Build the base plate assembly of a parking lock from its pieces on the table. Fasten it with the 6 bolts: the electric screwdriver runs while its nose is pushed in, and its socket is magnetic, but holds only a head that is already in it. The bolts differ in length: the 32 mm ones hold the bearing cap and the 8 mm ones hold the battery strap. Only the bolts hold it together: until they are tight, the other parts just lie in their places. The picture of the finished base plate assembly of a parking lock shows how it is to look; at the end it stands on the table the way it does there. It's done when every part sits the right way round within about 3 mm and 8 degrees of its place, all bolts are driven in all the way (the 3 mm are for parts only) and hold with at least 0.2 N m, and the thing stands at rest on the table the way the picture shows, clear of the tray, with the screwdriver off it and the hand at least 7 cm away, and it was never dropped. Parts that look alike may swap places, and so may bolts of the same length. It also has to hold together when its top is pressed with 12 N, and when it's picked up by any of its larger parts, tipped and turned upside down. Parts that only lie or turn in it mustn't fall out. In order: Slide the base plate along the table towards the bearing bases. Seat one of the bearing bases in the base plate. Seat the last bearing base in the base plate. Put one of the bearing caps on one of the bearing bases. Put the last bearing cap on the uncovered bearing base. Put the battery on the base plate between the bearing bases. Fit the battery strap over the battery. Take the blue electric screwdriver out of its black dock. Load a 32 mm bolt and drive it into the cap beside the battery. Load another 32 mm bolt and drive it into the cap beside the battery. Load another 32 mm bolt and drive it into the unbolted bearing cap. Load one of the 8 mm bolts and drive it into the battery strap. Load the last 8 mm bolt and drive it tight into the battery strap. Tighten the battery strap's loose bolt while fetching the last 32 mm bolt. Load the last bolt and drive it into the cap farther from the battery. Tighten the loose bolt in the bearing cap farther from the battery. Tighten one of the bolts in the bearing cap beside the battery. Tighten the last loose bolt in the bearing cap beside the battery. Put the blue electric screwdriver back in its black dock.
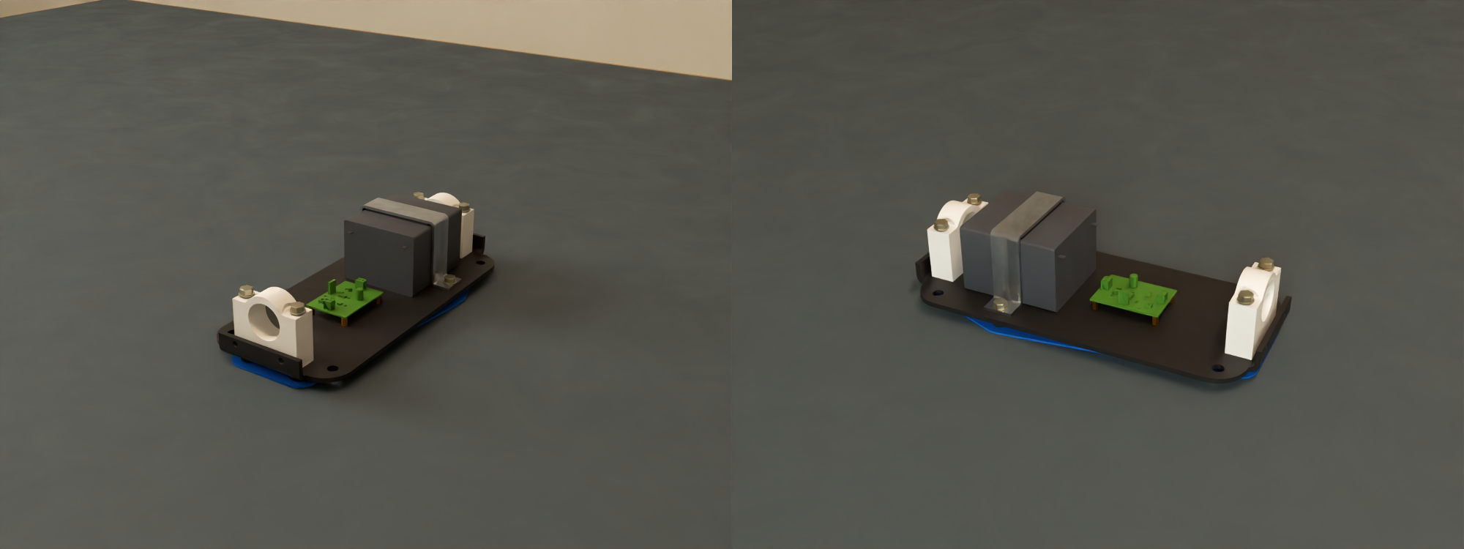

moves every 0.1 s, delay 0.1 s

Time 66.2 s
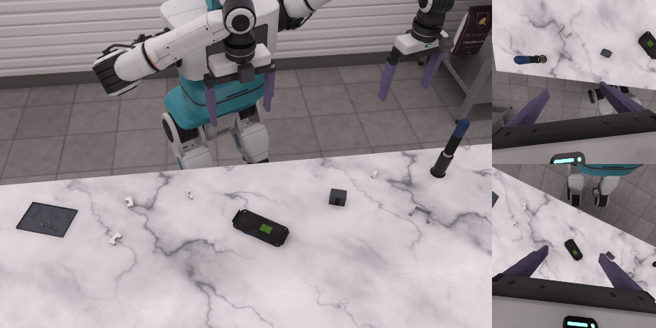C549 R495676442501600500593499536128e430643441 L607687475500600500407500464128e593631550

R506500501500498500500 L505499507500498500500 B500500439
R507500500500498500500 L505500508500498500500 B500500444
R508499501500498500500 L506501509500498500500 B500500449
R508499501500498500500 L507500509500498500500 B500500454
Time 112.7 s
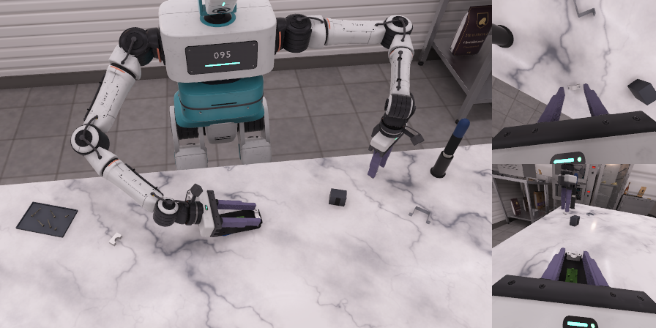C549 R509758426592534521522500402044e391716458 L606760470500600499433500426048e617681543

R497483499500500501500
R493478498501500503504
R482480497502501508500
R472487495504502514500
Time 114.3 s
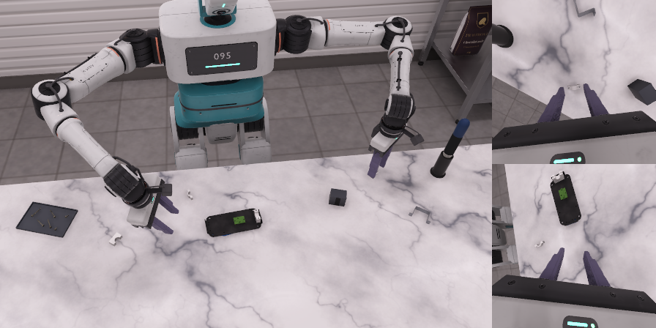C549 R444751413521596520475525406048e380673454 L606760470500600499433500426048e617682543

R449503491499508525500
R451503491499508525500
R454504490498508523500
R460507490498506519500e511495495
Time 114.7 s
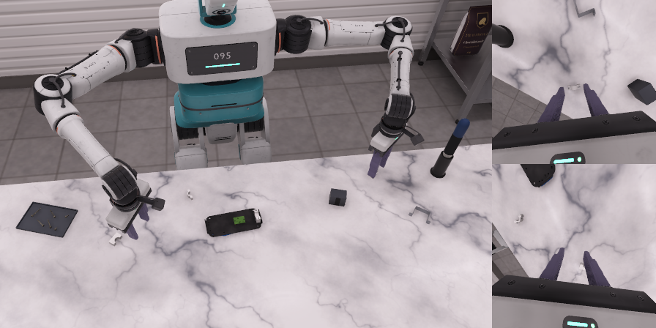C549 R424752410491598518458513410048e383670453 L606760470500600499433500426048e617682543

R473511493498504514500
R485512496498502509500
R493511499
R498507500500500501500
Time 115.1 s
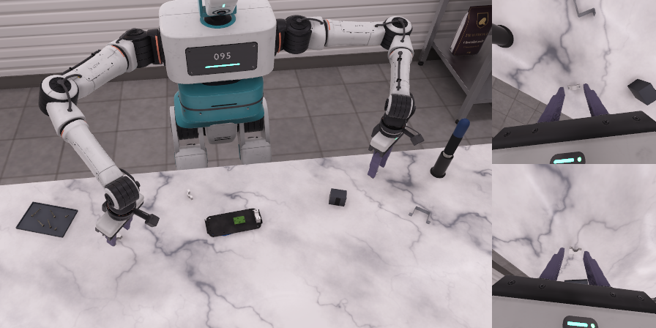C549 R411757407471594517450500413048e386670451 L606760470500600499433500426048e617682543

R500504500
hold
hold
hold
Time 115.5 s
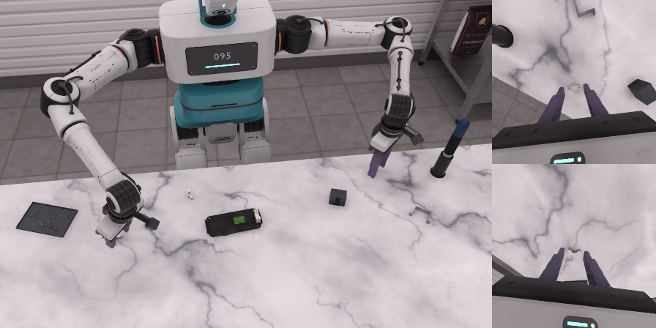C549 R411758407470594517450500413048e387671451 L606760470500600499433500426048e617682543

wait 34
R500502501
R499505501
R499508500500499500500
R499509500
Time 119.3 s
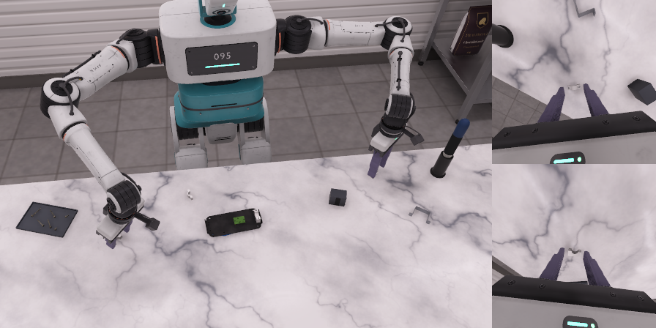C549 R411760407470594517451500413048e387671451 L606760470500600499433500426048e617682543

R499509500500499500500
R499508500
R500506500
hold
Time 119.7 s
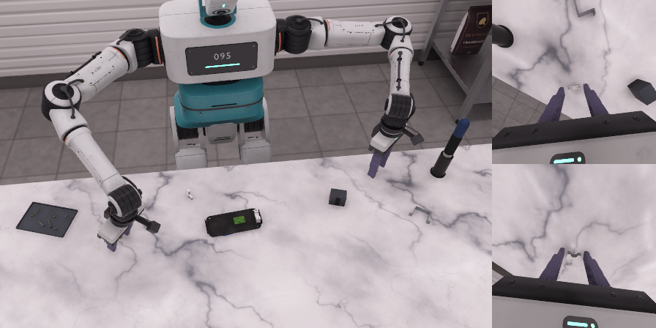C549 R411763407470594517451500413048e387673450 L606760470500600499433500426048e617682543

hold
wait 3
R500500500500499500460
R500500500500499500460
R500500500500500500460
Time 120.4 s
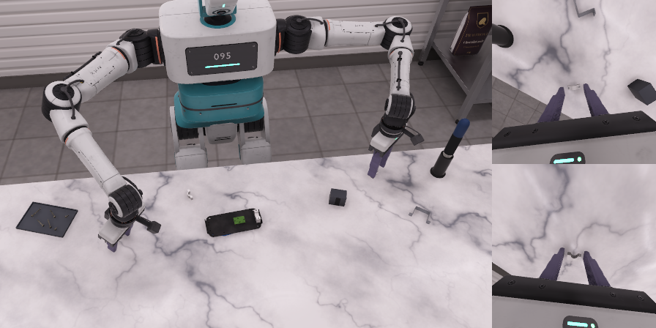C549 R411764407470594516452500412048e387673450 L606760470500600499433500426048e617682543

hold
R500500500500500500460
R500501500500500500490
R500501500500500500490
R500501500500500500490
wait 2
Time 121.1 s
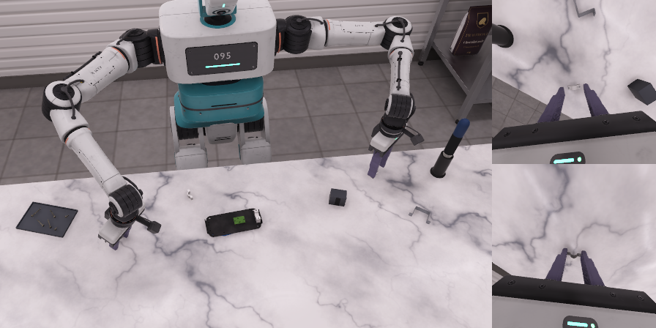C549 R411763407470594516452500412034e387673450 L606760470500600499433500426048e617682543

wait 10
R500500500
R500498500
R501493500
R502485501500500499500
R503479501500499497500
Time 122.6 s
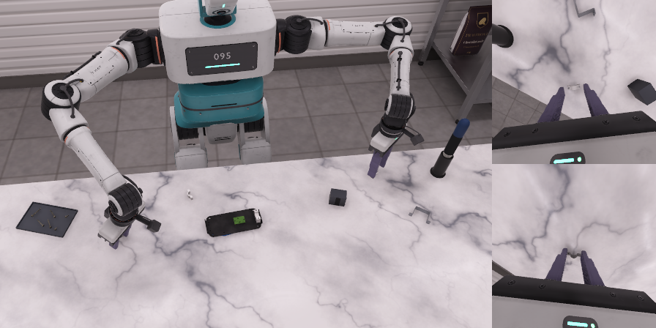C549 R411760407470594516452500412034e386672451 L606760470500600499433500426048e617682543

R511477503502497491500
R522480505503495484500
R533486506503492476500
R542492507503489470500
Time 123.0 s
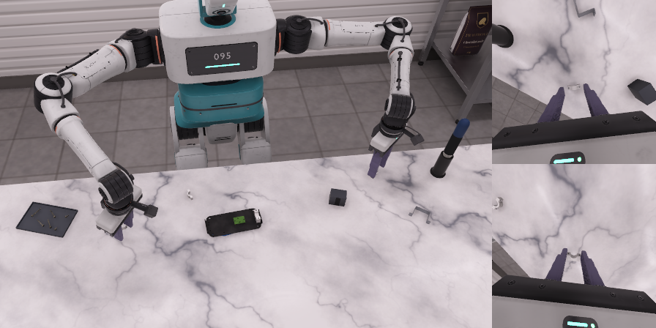C549 R418752409487598517458510410034e382669453 L606760470500600499433500426048e617682543

R545496508502488467500
R545496508500489465500
R546496509498489464500e482519512
R547496509497489465500 Le500498500
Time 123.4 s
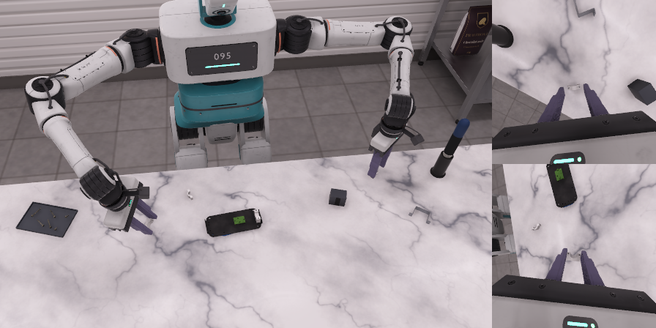C549 R437750412532593520485526405034e374675458 L606760470500600499433500426048e617682543

R547496509495490465500
R548496509494492464500
R546498509493493465500
R545498508492494466500
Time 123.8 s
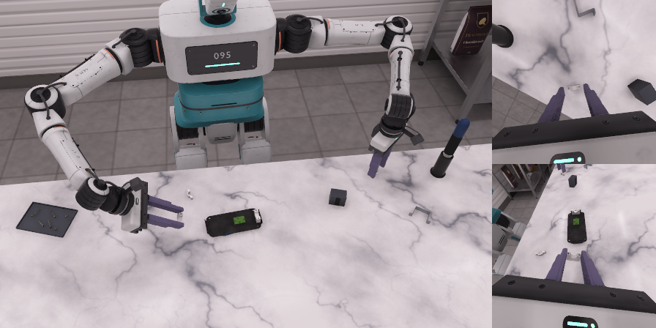C549 R460748417575562522515516402034e369689462 L606760470500600499433500426048e617682543

R538502507492497471500
R529509505494499478500
R517514503496499487500
R508517501498499494500
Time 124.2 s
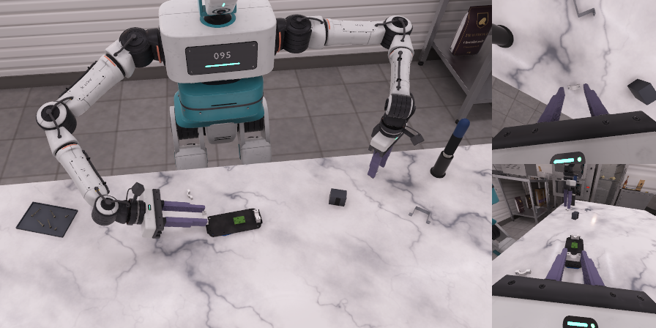C549 R473750419591537520521502402034e371701464 L606760470500600499433500426048e617682543

R503514500
R501510500
R500505500
hold
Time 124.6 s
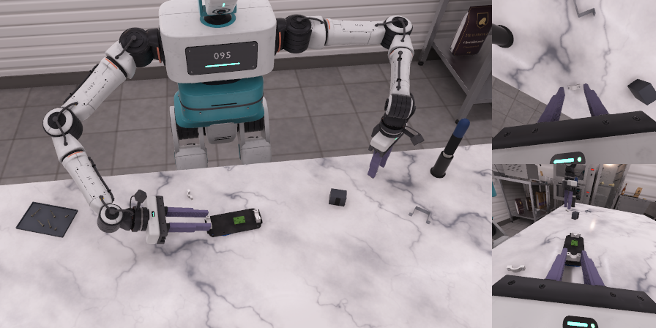C549 R474756419592534520522500402034e374706463 L606760470500600499433500426048e617682543

hold
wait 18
R500501500
R500503499
R500505499
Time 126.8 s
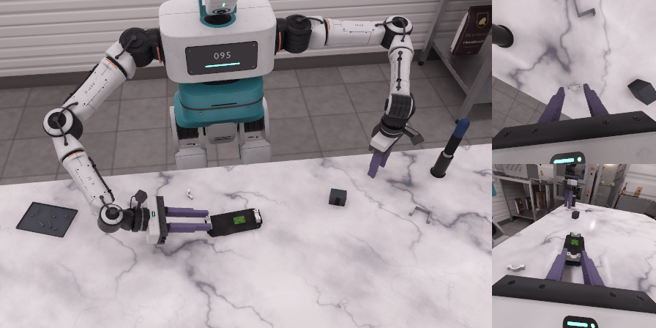C549 R474756419592535520522500402034e374706463 L606760470500600499433500426048e617682543

R500505500
R500504500
R500503499
R500503500
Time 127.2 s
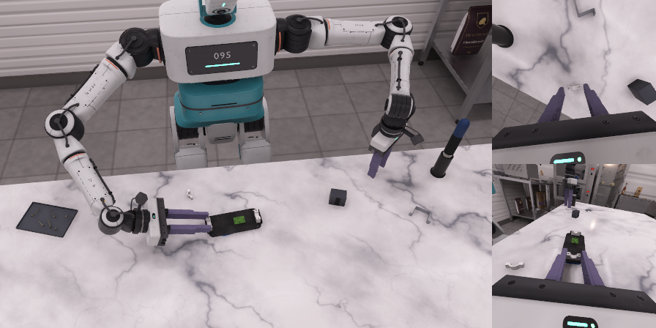C549 R474758419592534520522500402034e375707463 L606760470500600499433500426048e617682543

R500502500500500501500
hold
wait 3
R500502501500500500514
R500502501500500500510
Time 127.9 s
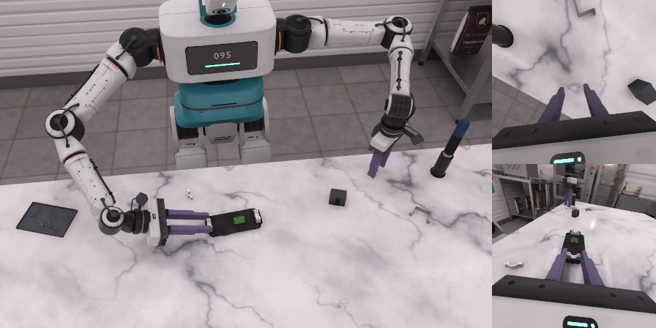C549 R474758419592535520522500402034e375707463 L606760470500600499433500426048e617682543

hold
hold
R500500500
R500499500500500501497
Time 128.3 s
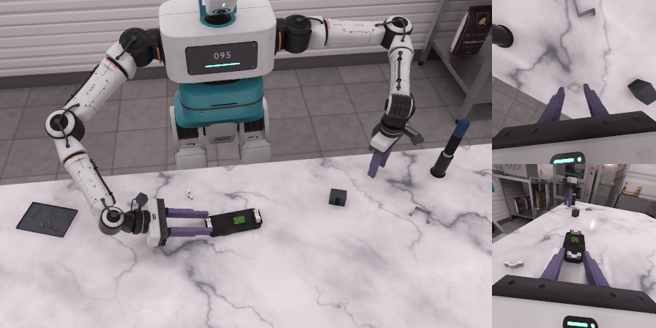C549 R474759419592535520521500402045e375707463 L606760470500600499433500426048e617682543

hold
R500499500500500500509
hold
hold
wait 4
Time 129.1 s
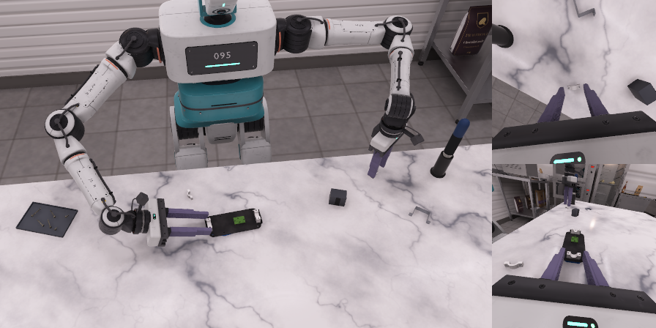C549 R474759419591535520521500402045e375707463 L606760470500600499433500426048e617682543

hold
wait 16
R500500500500500500514
hold
hold
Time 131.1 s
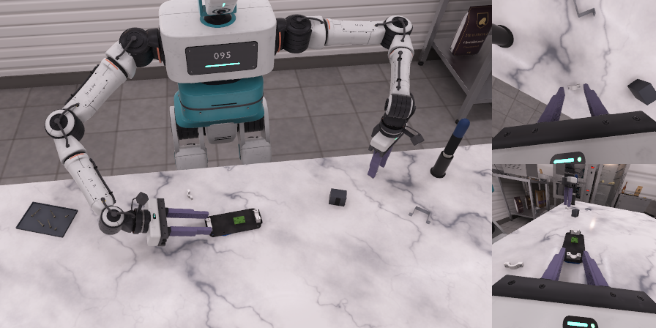C549 R474758419591535520521500402044e375707463 L606760470500600499433500426048e617682543

R500501501500500500497
hold
R499500500
hold
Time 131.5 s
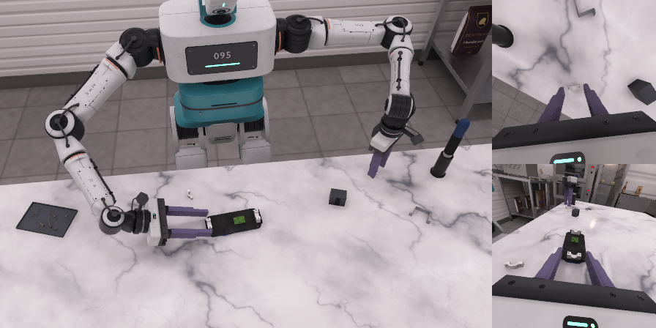C549 R474759419591535520521500402050e375707463 L606760470500600499433500426048e617682543

hold
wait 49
L500501500
L500502500
L501505500
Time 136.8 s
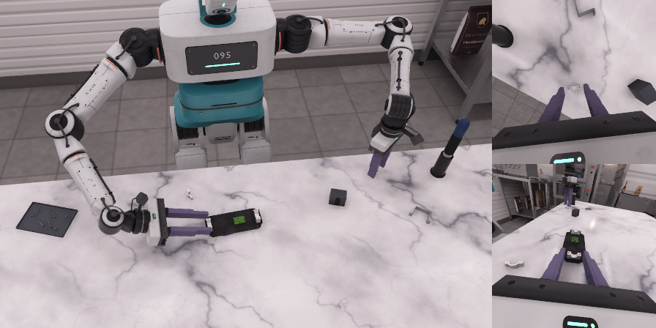C549 R474759419591535520521500402044e375707463 L606760470500600499433500426048e617682543

L501508500500501500500
L500510500
L500509500
L500507501
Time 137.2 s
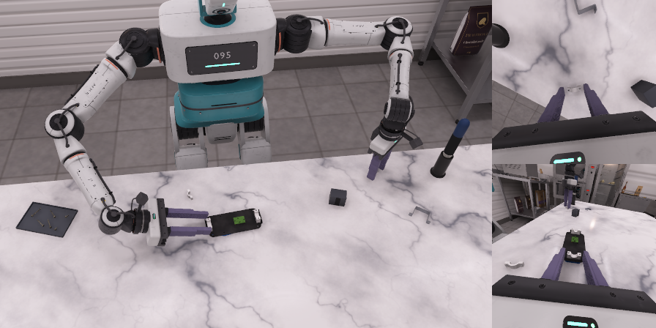C549 R474759419591535520521500402044e375707463 L606764470500600500433500426048e617682542

L500504500
hold
hold
L500500500
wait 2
L500500500500500500460
L500500500500500500460
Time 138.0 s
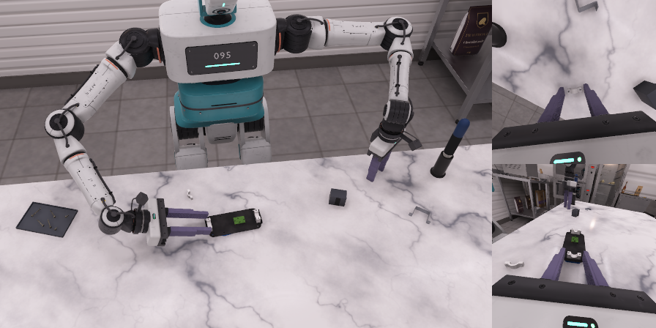C549 R474759419591535520521500402044e375707463 L606765470500600499433500426048e617682542

L500500500500500500460
L500500500500500500460
L500500500500500500490
L500500500500500500490
L500500500500500500490
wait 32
R500499500 L500499500
R500496500 L500496500
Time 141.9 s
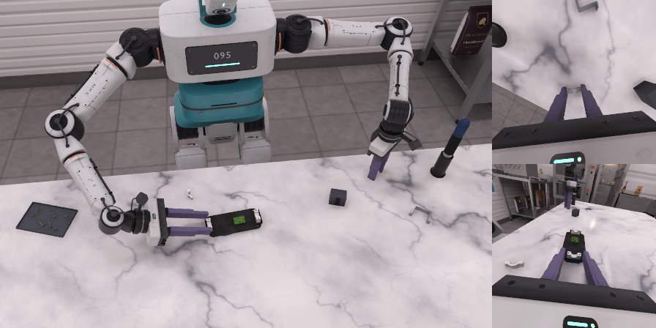C549 R474759419591535520521500402044e375707463 L606765470500600499433500426035e617682542

R500492499 L499492499
R500486499501500500500 L498485499
R499481501504502502504 L494479497500499500500
R497481504511505507500 L485478493500496500500
